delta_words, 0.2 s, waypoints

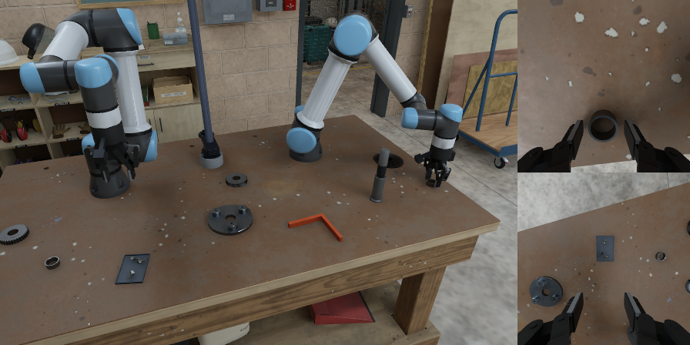R -380 522 848, 0 100 0, -100 0 -5, 56. L 670 797 1234, 0 100 0, -17 0 99, 56. Camera 825, -1 52 85, 100 1 0

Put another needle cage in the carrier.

R right 0 L right 0 close 40
